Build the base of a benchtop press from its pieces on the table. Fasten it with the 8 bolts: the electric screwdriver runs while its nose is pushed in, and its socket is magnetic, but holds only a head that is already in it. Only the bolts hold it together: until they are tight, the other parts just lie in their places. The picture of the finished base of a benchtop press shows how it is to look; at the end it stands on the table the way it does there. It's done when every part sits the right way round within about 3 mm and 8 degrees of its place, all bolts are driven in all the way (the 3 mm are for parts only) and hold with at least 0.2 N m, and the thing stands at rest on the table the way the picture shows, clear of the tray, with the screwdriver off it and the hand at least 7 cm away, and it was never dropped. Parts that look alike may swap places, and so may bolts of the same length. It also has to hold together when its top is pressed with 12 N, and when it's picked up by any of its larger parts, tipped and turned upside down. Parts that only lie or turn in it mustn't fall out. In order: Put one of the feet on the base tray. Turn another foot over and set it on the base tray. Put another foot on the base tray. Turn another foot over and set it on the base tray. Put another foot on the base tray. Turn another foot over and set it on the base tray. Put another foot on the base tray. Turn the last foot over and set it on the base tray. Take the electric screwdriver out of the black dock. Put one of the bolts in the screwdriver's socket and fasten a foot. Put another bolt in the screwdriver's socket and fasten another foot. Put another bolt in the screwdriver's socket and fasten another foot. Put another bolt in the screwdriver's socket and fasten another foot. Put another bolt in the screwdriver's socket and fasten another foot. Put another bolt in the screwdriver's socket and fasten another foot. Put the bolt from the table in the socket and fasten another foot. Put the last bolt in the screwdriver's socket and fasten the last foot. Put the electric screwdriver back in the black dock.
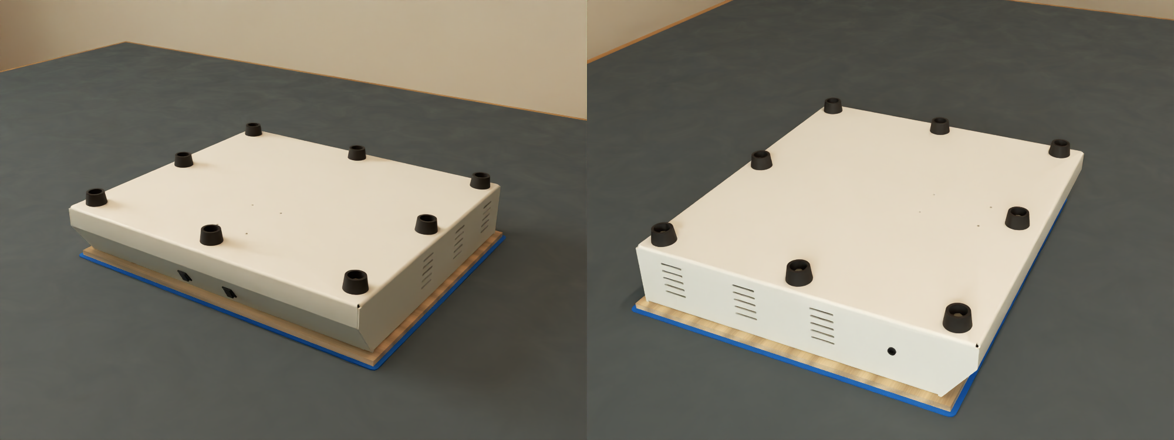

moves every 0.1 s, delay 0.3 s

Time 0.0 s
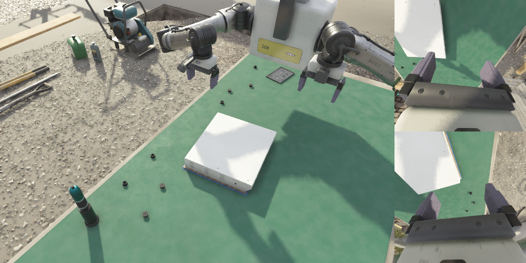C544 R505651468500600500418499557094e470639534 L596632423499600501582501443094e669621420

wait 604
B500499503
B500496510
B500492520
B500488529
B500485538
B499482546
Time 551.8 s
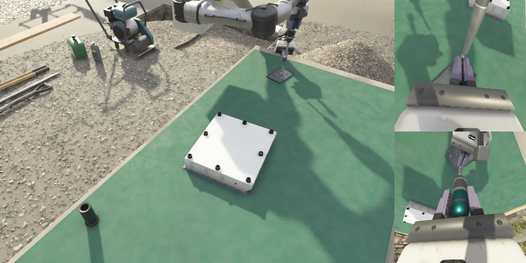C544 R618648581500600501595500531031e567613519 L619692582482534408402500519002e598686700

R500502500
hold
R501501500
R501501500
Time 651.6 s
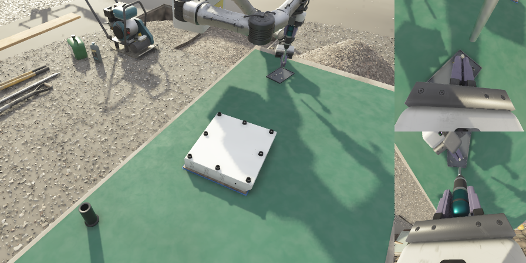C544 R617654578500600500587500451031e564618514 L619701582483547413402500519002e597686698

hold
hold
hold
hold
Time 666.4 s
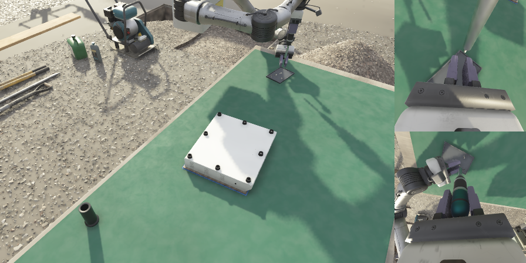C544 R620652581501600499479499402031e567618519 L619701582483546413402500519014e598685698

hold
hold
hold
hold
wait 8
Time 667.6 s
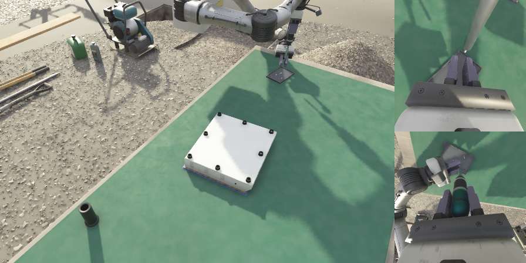C544 R620652581501600499479499402031e567618519 L619701582483546413402500519014e598685698

hold
hold
hold
hold
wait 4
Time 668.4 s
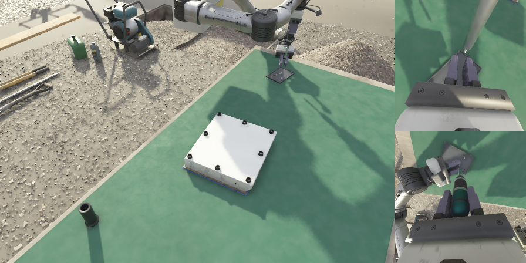C544 R620652581501600499479499402031e567618519 L619701582483546413402500519014e598685698

hold
hold
hold
hold
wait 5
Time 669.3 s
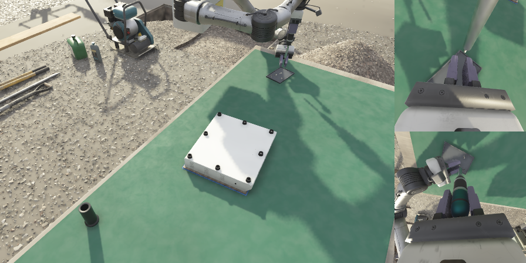C544 R620652581501600499479499402031e567618519 L619701582483546413402500519014e598685698

hold
hold
hold
hold
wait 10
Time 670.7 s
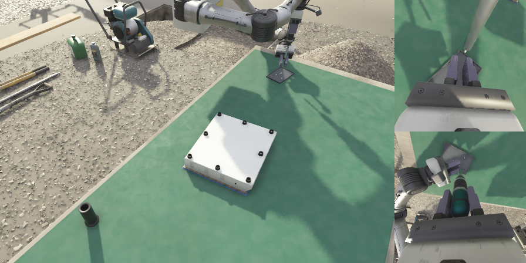C544 R620652581501600499479499402031e567618519 L619701582483546413402500519014e598685698

hold
hold
hold
hold
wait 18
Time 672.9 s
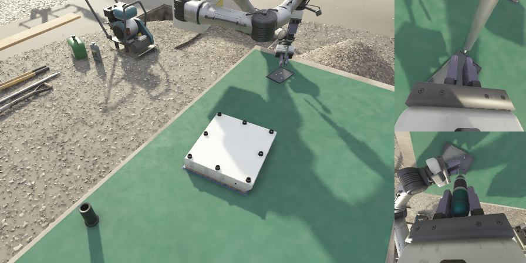C544 R620652581501600499479499402031e567618519 L619701582483546413402500519014e598685698

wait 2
R498497498 L501500506
R496494495500502500500 L503500515501501500500
R491494491500504500500 L502500516502505499500
R486497486500506500500 L500501511503509498503
R481500479500509500500 L498502504504513497500
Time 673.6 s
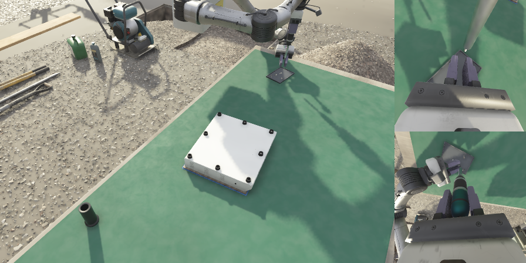C544 R619652581501600499479499402031e567618519 L619701583483546413402500519014e598685699

R477501475500511501500 L495502500506515496497
R475501474500512501500 L495502498507516496500
R474501474500513500500 L495503499506516496500
R474502472500513500500e473500472 L495503499506516496500
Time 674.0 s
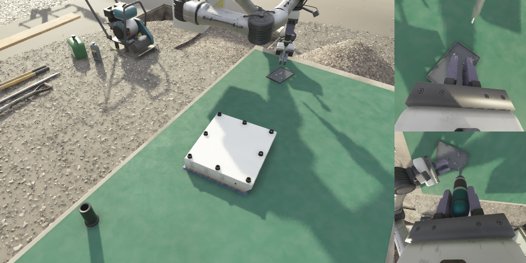C544 R613651575501600499470499405031e563618512 L619701588474551418405502531014e600682701

R473502471500512500500 L495503499507517496500e513492482
R473501471500512500500 L496502498506517495500
R474501471500513500500 L497501498505516495500
R474504473500513501500 L495504499506516495500
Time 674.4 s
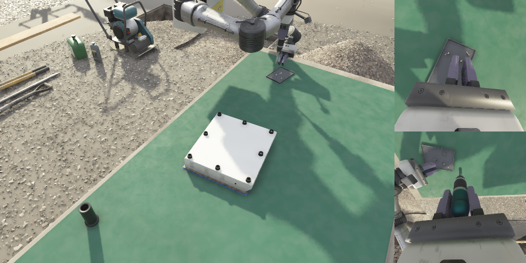C544 R602652563501600499452499412031e552619500 L617703588459560432415503553011e606680695

R473501473500513501500 L495501500505516494503
R473501472500513500500 L496502499505517494500
R473501472500513500500 L497502499505517494500
R473501472500512500500 L497502498504516494500
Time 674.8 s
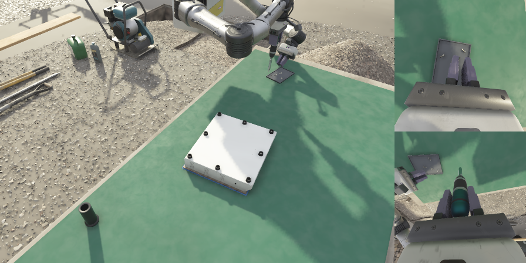C544 R591653550500600499436499423031e538619489 L615704587449569449432503573011e611675687

R473501473500512500500 L497502499503516493495
R473502473500513501500 L497502499503516493500
R474502472500513501500 L497502499502516493500
R474502472500513500500 L498502499502516493500
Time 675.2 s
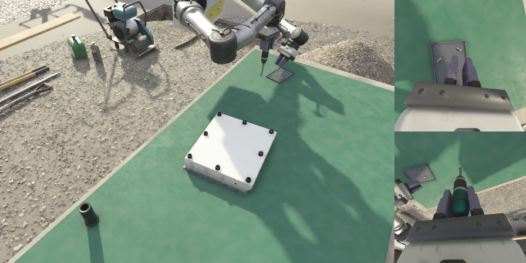C544 R579654538500600499423499437031e522620480 L613705587445577468453503588014e614672679

R473501473500513500500 L498502499502517493500
R473501472500512500500 L498502498501517492500
R474501472500512500500 L498502498501516492500
R474502472500513500500 L498502498501516493500
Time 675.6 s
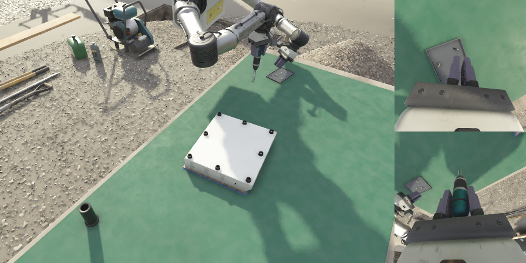C544 R567655525500600499412499453031e504621475 L612706587448584484476504597008e617669673

R473502472500513500500 L498502498500516493500
R473501472500513500500 L498502498499516493500
R473501473500512500500 L498502498498516493500
R473502472499512501500 L499502498498516493500
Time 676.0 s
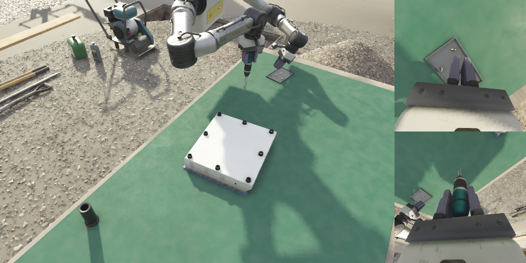C544 R556656513500600499404499471031e485620474 L611707586456590498502503600008e618667667

R473502472499513501500 L499501497498516493500
R473501472500513500500 L498501496498516493500
R473501473500513500500 L498501496497516493500
R475501474500512500500 L498502497496517493500e504493497
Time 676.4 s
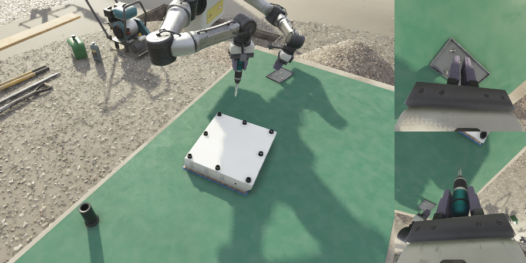C544 R544657500499600499401499490031e466618476 L611708585466594505526504596008e619665664

R478501477500511500500 L499502497496516493500
R482503481500509500500 L500501497496516494500
R485506485500506500500 L499500496495516495500
R491507491500504500500 L498501496495516495500
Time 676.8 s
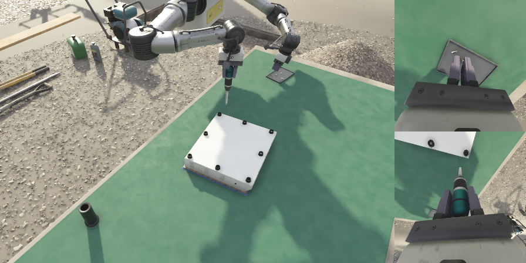C544 R532658488499600500400499509031e451616480 L610708583479597508550504586008e620662661

R496508496 L498502497495517495500
R500505499 L498502496494516495500
L498501496494516495500
L498501495494516496500
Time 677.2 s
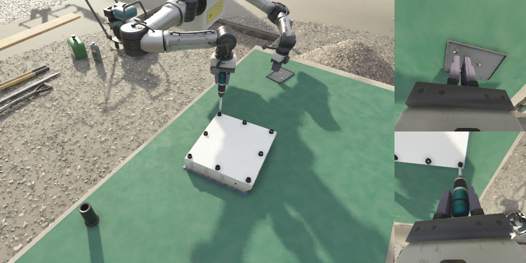C544 R526660482499600500402499520031e444614484 L609709582489599506570504571008e621661661

L498501495494516497500
L497501495493516497500
R500500500 L497501495493516497500
L497501496493516497500
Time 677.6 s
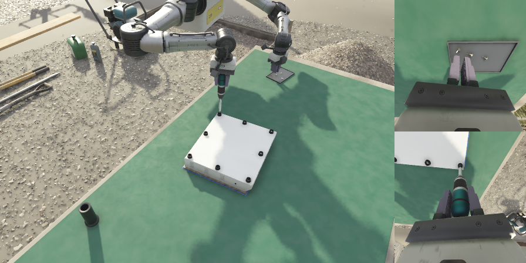C544 R526662481499600500402499520031e444615484 L608709580497600499586503551008e622660662

L498501496493516497500
L498501496494514498500
L498501496495512498500
L498500497496509498500
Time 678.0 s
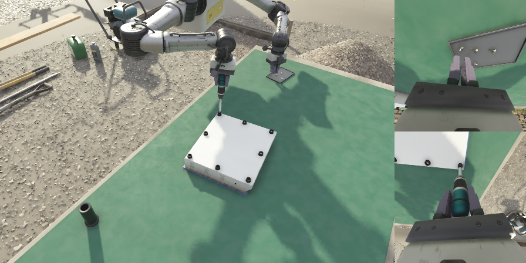C544 R526662481499600500402499520031e444615484 L607710578500599489596503528008e622660664

L498500498497506499500
L499500499498504500500
Le501496500
hold
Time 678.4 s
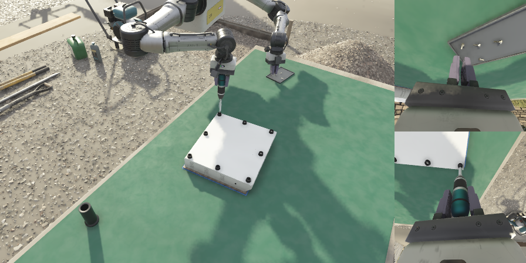C544 R526662481499600500402499520031e444615484 L606710577501598481600501509008e622660665

hold
hold
hold
hold
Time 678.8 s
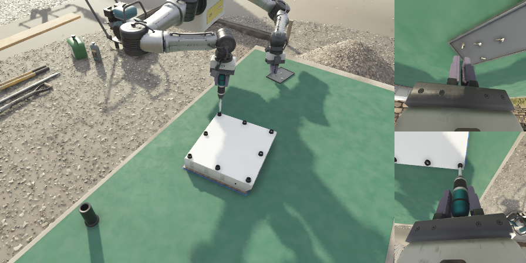C544 R526662481499600500402499520031e444614484 L606710576500598479600501506008e622659666

hold
hold
hold
hold
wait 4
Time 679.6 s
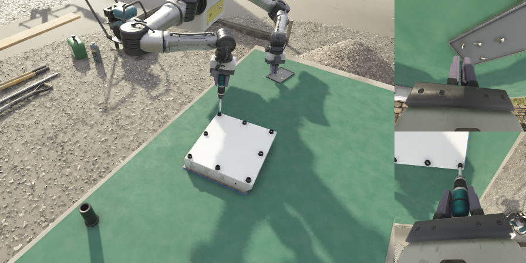C544 R526662481499600500402499520031e444614484 L606710576500598479600501506008e622659666

hold
R500501499
R500503499
R500503499
R500502500
R500502500
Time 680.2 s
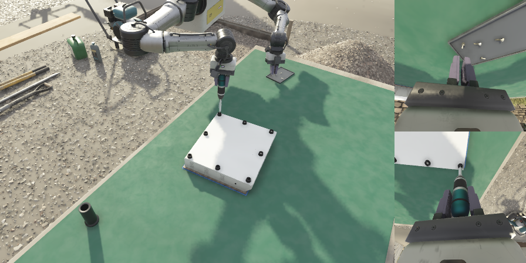C544 R526663481499600500402499520031e444614484 L606710576500598479600501506008e622659666

R500502500
hold
R500500500
R500501500
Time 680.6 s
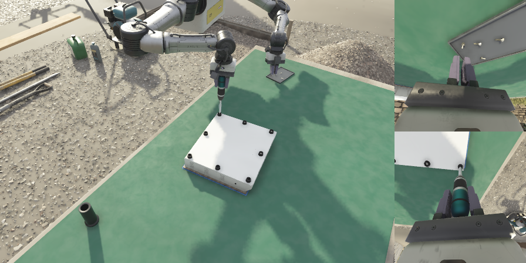C544 R526664481499600500402499520031e444614484 L606710576500598479600501506008e622659666

hold
hold
hold
hold
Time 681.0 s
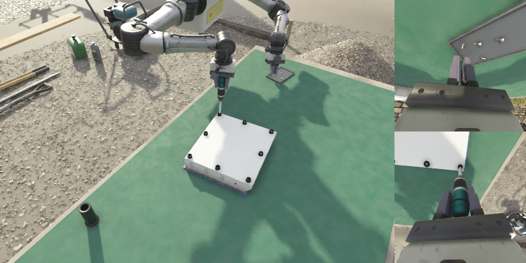C544 R526665481499600500402499520031e444614484 L606710576500598479600501506008e622659666

hold
hold
hold
hold
hold
hold
hold
R500501500
hold
hold
R500502500
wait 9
R500501500
R500500499
R500499499
R500497499
R500496500
hold
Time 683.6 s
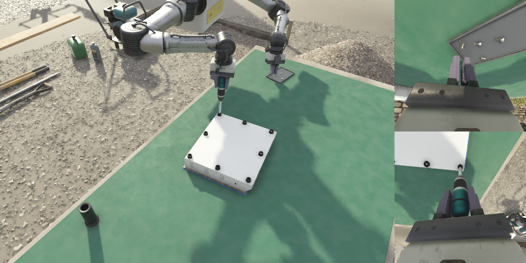C544 R526665481499600500402499520031e444614484 L606710576500598479600501506008e622659666

R500499500
R500501500
hold
R500501499
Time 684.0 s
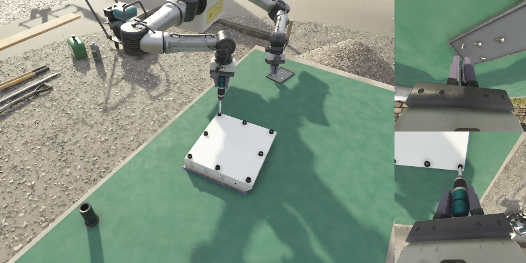C544 R526664481499600500402499520031e444614484 L606710576500598479600501506008e622659666

R500501499
R500502500
hold
hold
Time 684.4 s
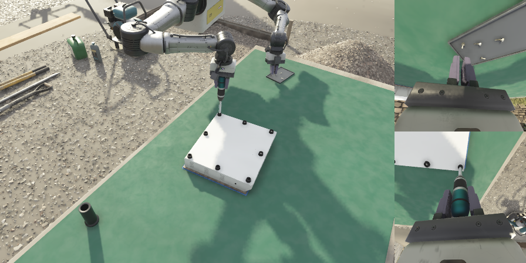C544 R526665481499600500402499520031e444614484 L606710576500598479600501506008e622659666

hold
R500499499
hold
hold
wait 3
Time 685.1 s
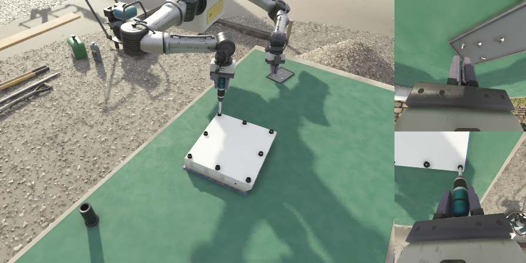C544 R526665481499600500402499520031e444614484 L606710576500598479600501506008e622659666

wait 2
R500500500
hold
R500500500
R500501500
hold
R500500500
R500500500
